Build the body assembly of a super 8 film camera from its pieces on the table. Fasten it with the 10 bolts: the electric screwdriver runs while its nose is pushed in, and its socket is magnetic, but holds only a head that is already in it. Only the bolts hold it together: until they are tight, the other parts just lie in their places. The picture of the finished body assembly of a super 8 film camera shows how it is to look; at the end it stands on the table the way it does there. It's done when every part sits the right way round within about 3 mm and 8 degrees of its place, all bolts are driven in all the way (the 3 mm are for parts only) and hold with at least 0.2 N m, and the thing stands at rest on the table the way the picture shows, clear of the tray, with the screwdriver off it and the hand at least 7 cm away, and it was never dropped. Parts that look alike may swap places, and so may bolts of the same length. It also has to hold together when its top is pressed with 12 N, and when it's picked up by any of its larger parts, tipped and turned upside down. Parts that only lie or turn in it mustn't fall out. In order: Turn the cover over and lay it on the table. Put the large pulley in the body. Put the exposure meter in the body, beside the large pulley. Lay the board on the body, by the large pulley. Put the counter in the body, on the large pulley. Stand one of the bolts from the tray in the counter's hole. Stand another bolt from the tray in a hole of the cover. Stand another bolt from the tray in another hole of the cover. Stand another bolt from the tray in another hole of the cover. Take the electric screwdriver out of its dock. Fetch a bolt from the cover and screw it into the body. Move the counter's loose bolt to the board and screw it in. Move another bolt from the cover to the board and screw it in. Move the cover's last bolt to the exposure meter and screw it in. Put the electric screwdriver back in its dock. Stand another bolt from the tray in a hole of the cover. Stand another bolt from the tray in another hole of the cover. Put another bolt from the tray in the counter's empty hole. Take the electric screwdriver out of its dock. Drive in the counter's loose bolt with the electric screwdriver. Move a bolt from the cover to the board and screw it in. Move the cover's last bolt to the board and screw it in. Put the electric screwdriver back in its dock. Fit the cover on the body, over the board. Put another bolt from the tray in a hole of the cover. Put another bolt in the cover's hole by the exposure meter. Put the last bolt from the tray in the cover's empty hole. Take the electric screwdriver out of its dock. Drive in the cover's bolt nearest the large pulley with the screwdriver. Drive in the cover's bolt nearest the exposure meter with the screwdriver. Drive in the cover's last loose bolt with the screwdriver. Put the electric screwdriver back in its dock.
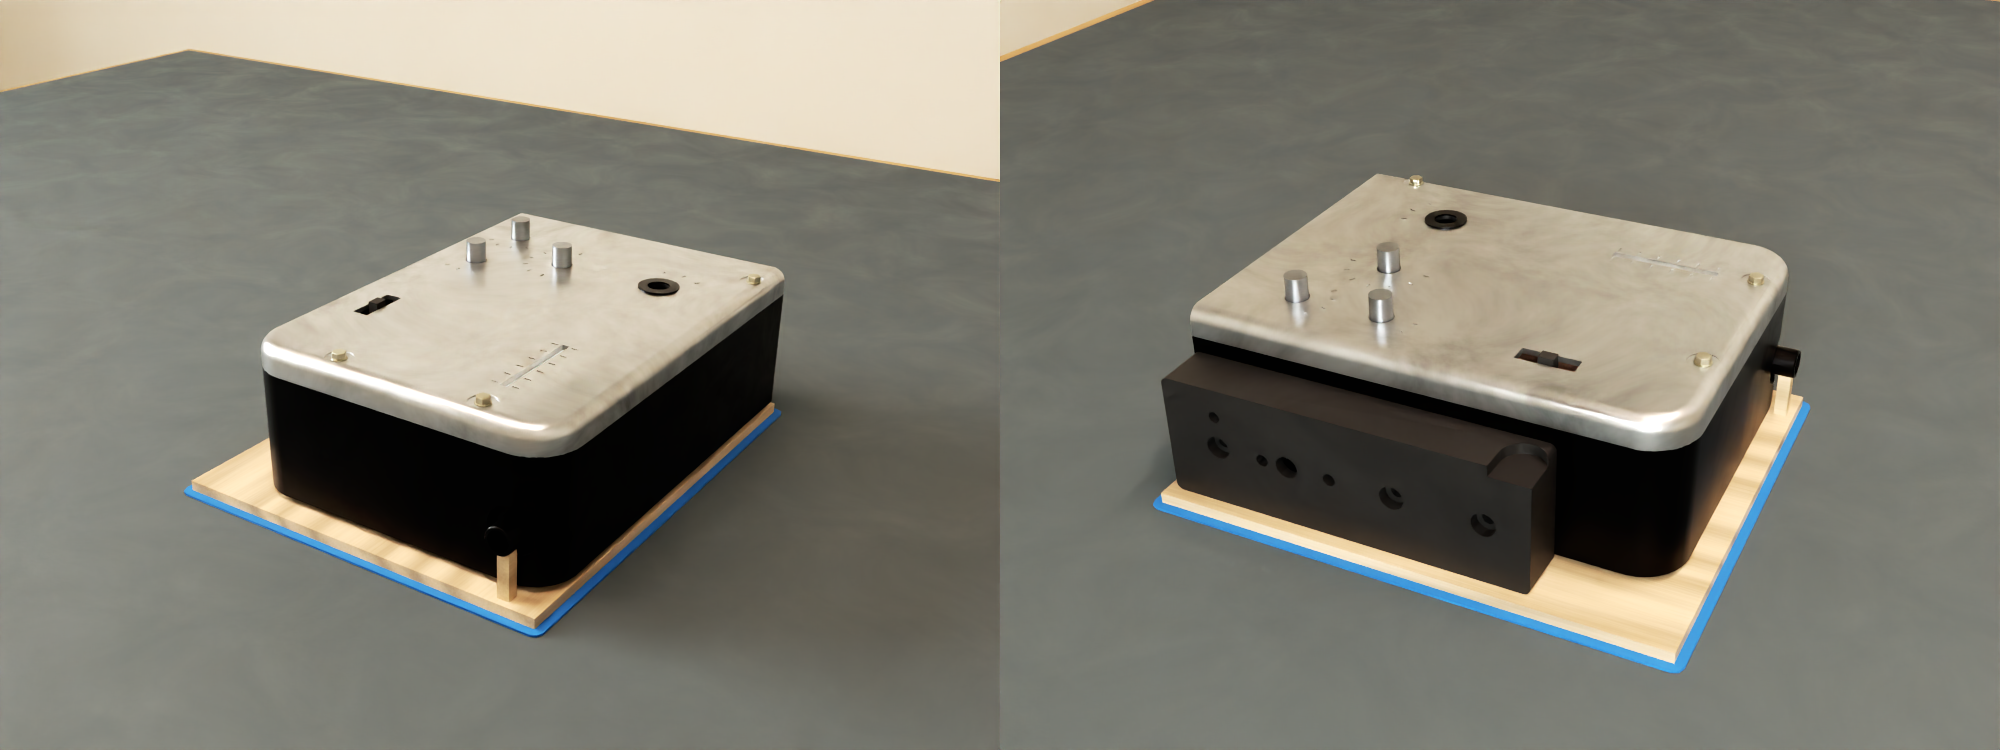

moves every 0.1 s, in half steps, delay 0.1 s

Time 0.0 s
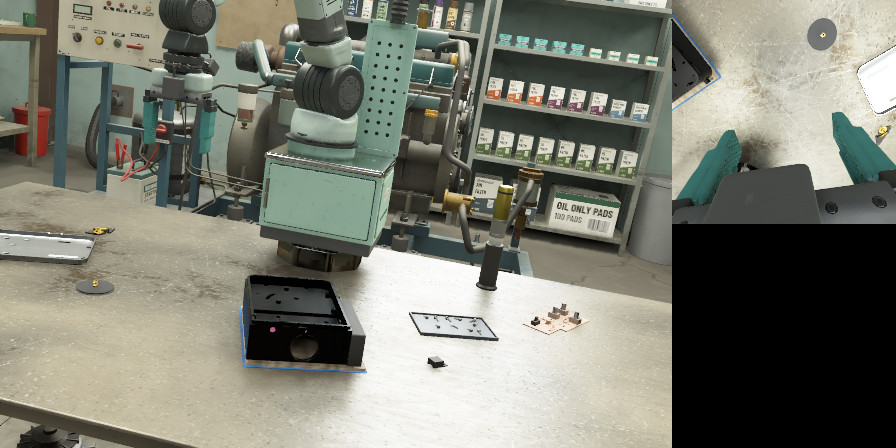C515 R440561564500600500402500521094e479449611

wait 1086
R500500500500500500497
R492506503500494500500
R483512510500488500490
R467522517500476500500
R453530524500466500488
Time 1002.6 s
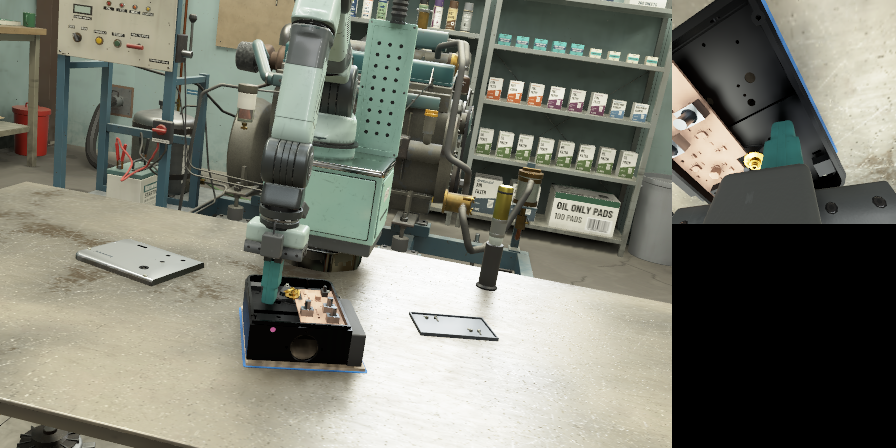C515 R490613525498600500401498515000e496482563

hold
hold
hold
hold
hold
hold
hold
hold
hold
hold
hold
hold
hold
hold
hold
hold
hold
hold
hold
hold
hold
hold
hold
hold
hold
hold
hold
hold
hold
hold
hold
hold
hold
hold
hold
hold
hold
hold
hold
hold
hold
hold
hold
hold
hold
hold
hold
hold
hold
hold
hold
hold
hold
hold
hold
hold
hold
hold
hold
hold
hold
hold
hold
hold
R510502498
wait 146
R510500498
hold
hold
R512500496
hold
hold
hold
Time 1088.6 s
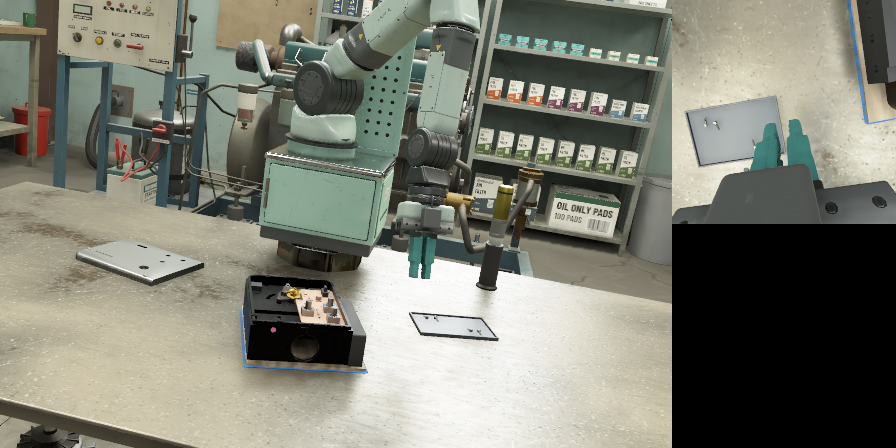C515 R559608555504594467401499485012e559475594

R548556531493492497500
R533540520494494498500
R521526513
R510512506
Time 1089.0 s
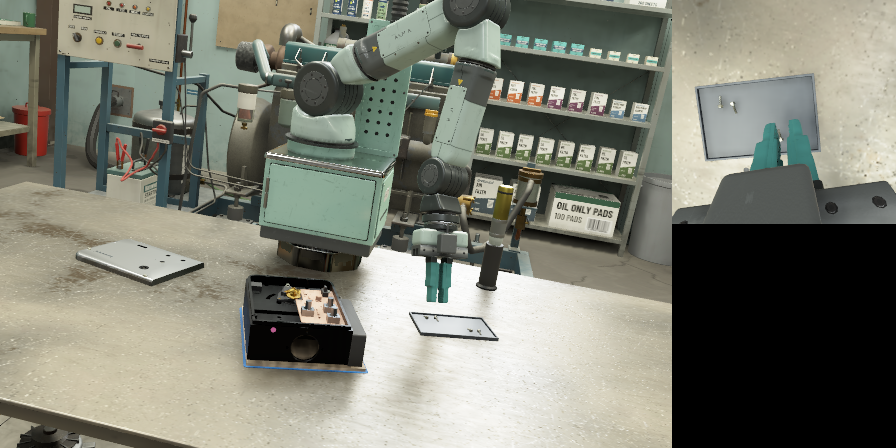C515 R567618560507593463402499481012e569484596

hold
hold
hold
hold
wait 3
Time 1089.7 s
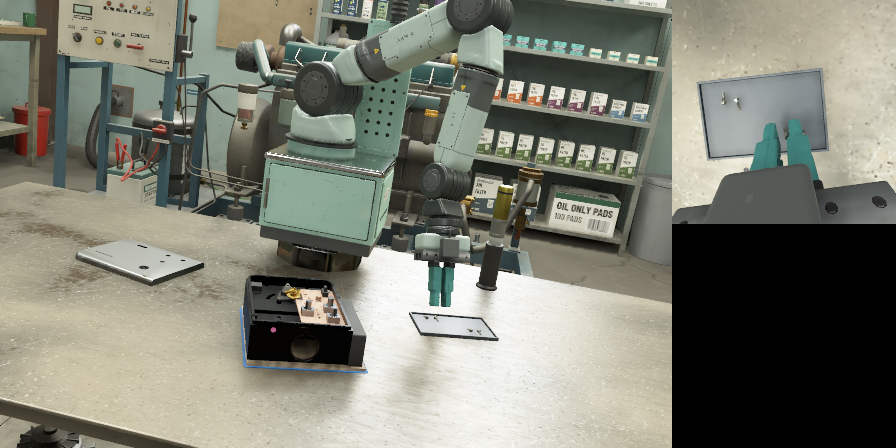C515 R568619561507593464402500481012e569484596

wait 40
R500502500496500498500
R500502500492500499500
R500504500484500498500
R502506501476502496500
R501508503466504494500
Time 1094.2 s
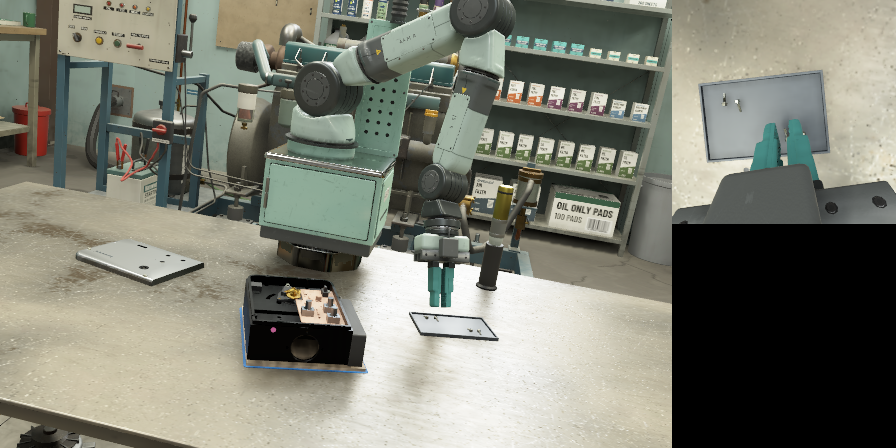C515 R569620561508588453402500481012e574488600

R501510503460504492500
R501510503460504492500
R502508501466504494500
R502508501477502497500
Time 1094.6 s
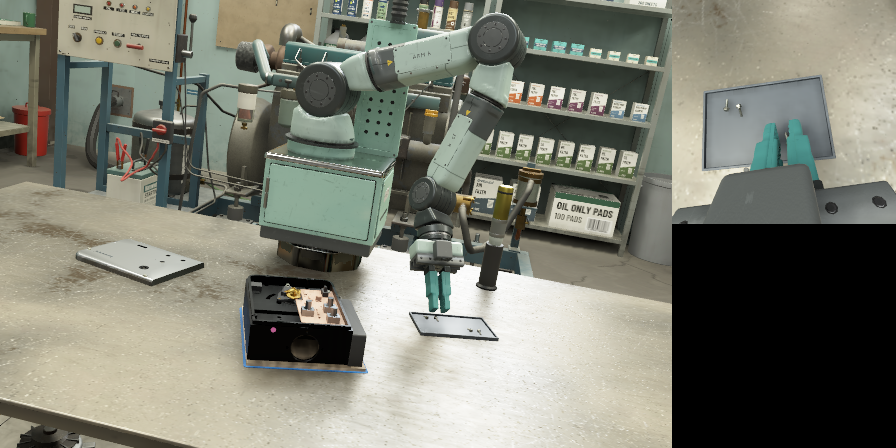C515 R569622561511573433401500484012e586503612

R502506501487500499500
R500504500494500500500
hold
R500502500
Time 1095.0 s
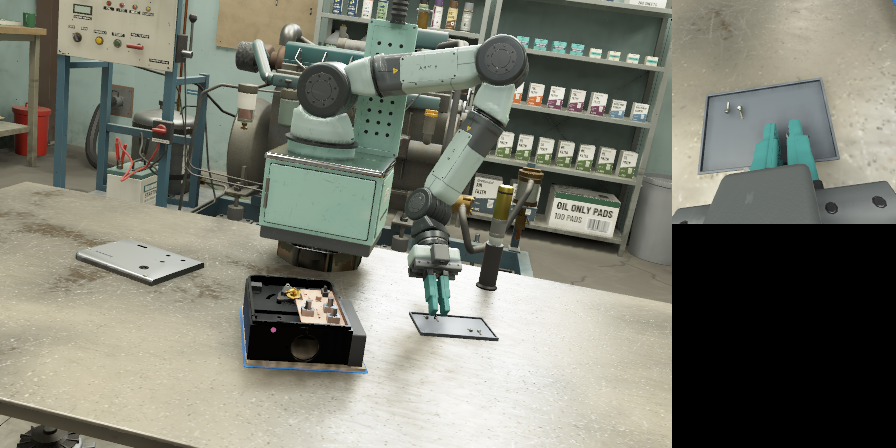C515 R569623561511567426401500485012e589507615

hold
hold
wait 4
R500502500
R500504500
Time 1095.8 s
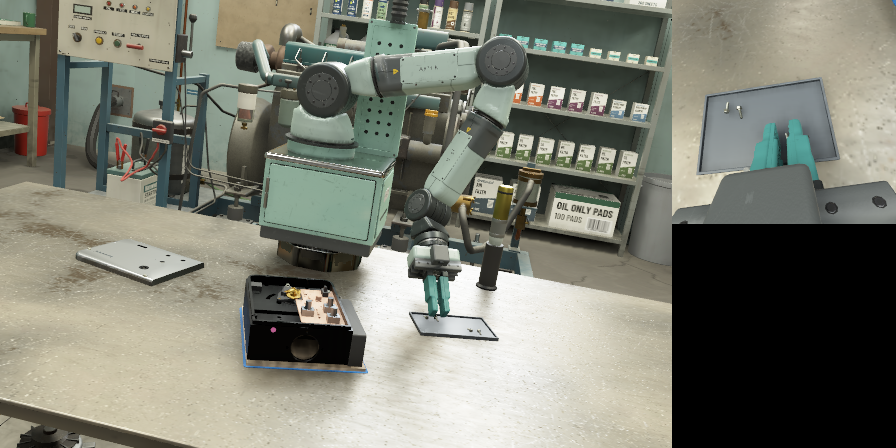C515 R569623561511567426401500485012e589507614

R500506500
R500506500
R500506500
R500506500
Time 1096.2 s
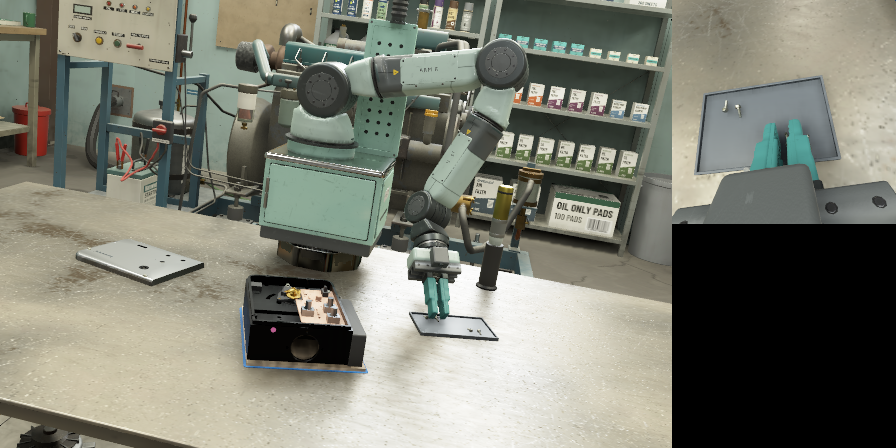C515 R569624561511567426401500485012e589509614

R500500500
R499500502
hold
hold
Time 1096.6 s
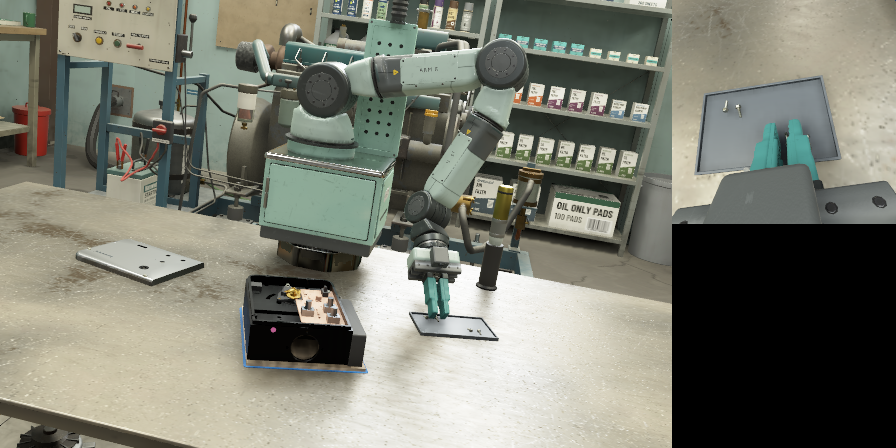C515 R569624561511567426401500485012e589508614

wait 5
R500500500500500500488
hold
hold
hold
hold
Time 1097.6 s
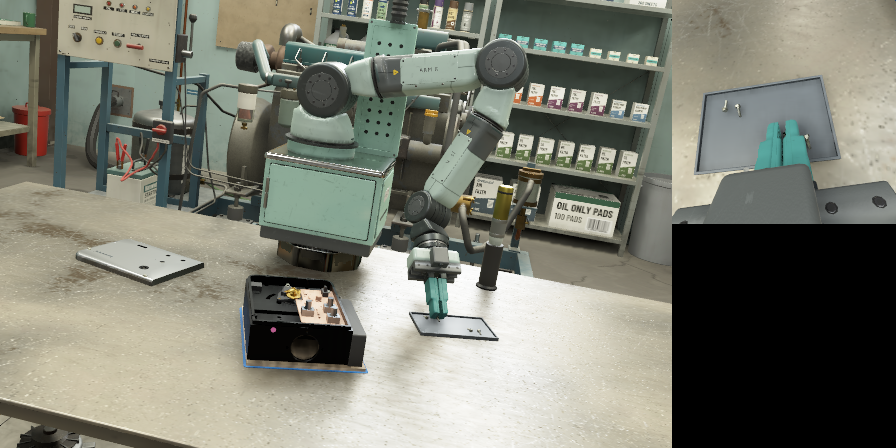C515 R569624561511567426401500485006e589508614

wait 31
R500498500
R500492500
R498482499
R494466498503502499500
R489452491506502500500
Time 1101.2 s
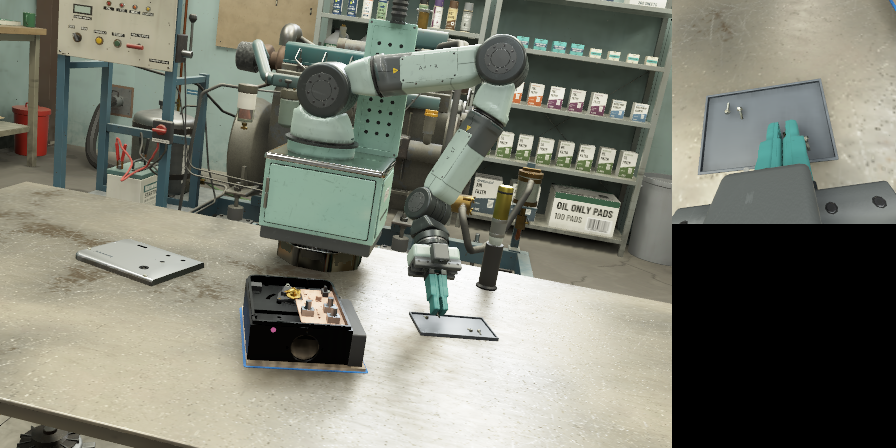C515 R568620561511567427401500485006e587504614

R479440483511504505500
R468432474517506505500
R455430468524510506500
R444434462529510508500
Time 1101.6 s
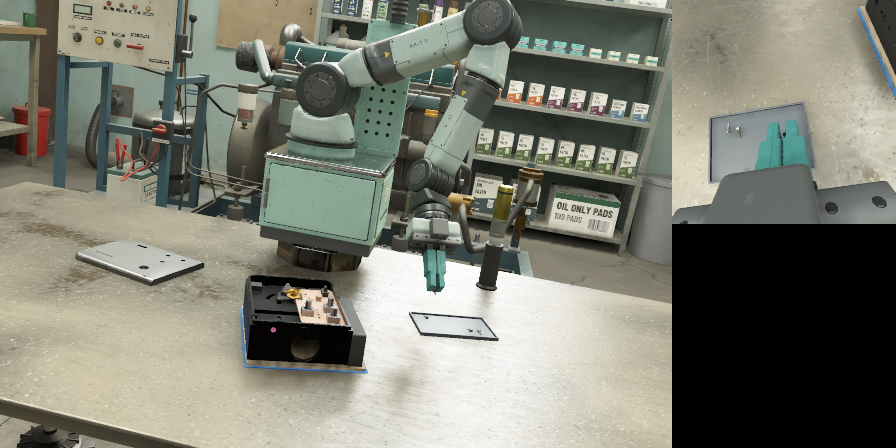C515 R562606556505576435401498490006e574483608

R438440457532512507500
R430446454536512506500
R424462453539514505500
R419476451540514504500
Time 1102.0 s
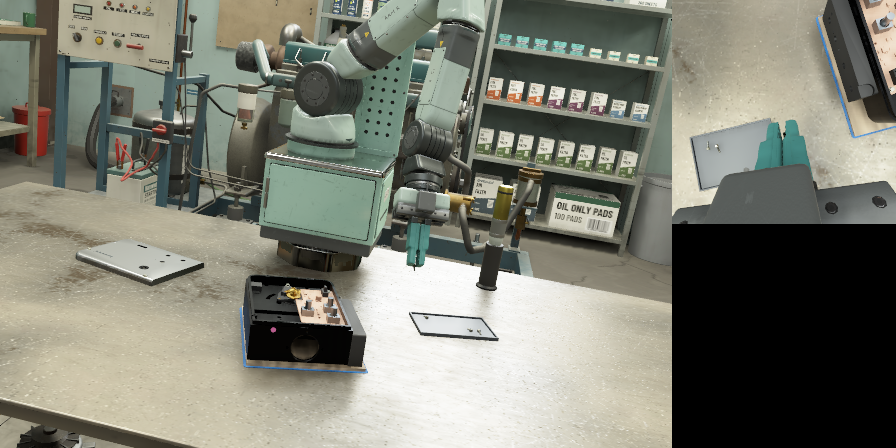C515 R547595547497590457400495498006e552465599

R414488451542514502500
R413496455543514501500
R412500457543514496500
R411502459544514494500
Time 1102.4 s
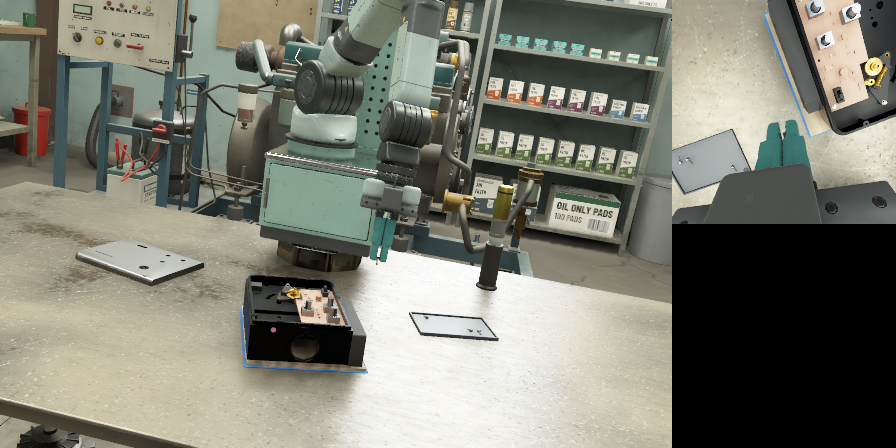C515 R529594536494599488400495506006e531464584

R410506460542516494500
R411514463541516491500
R412524467540514488500
R418530472537512489500
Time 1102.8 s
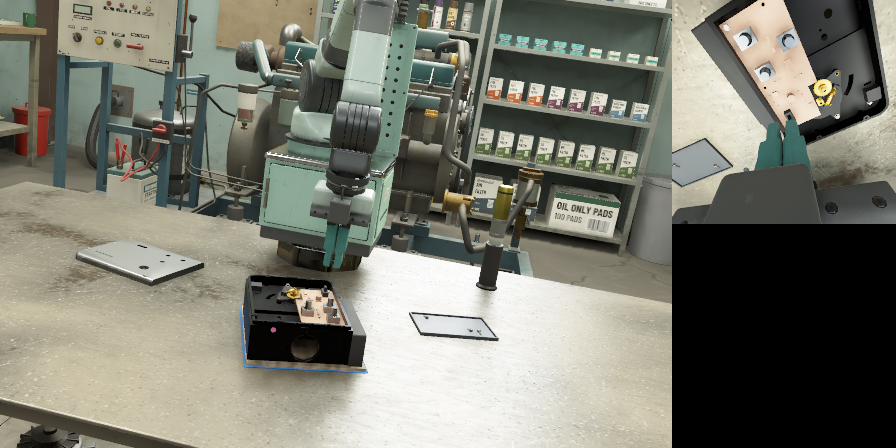C515 R507597527502598522401498517006e514475568

R424534475532512490500
R433538479529512488500
R449536481522508490500
R467532486515504495500
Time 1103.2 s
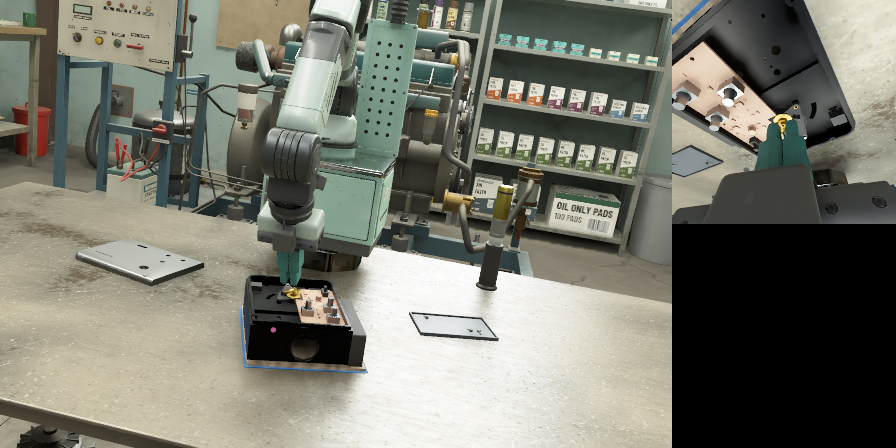C515 R495604523511591540403502524006e501492557

R483524493507502499500
R494514498
hold
R500502500
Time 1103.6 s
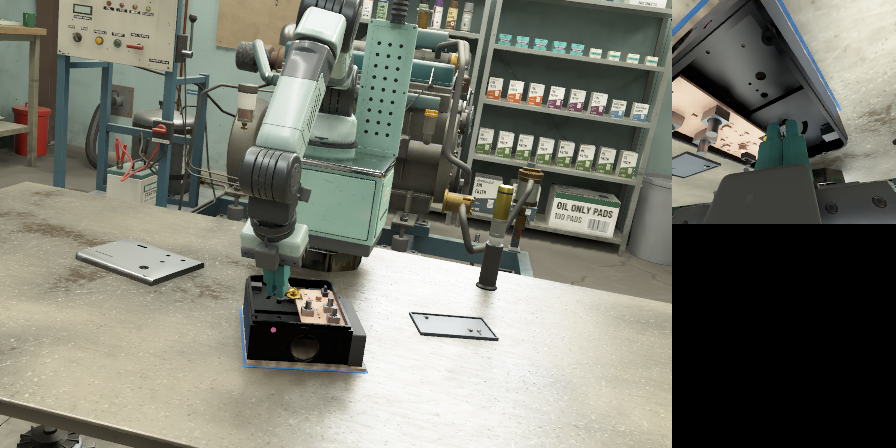C515 R493607522512590542403501524006e499497555

hold
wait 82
R501502503
R502504505
R501506507
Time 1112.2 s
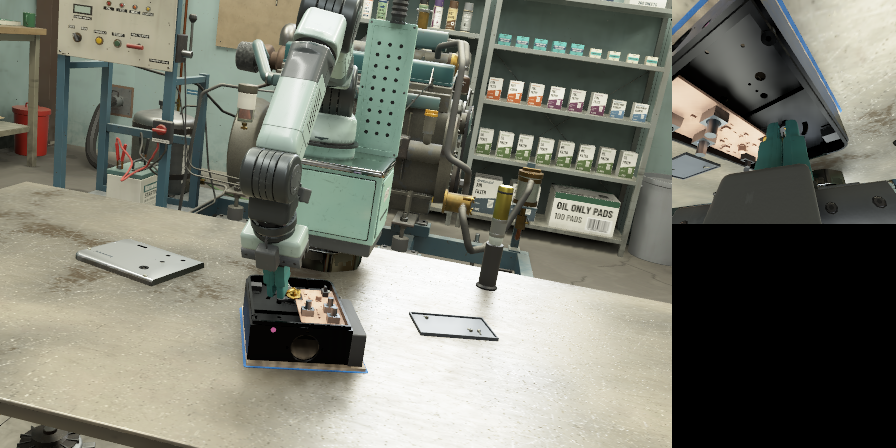C515 R493608523512590542403501524006e500497555

R501506509
R501508509
R500508506
R500506504
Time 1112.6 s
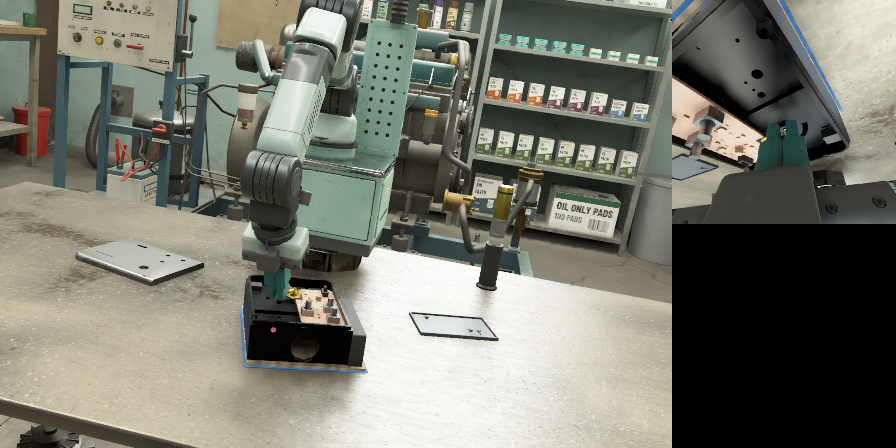C515 R493609525512590541403501524006e500497555

R499504502
R500506500
R500508500
R502506501
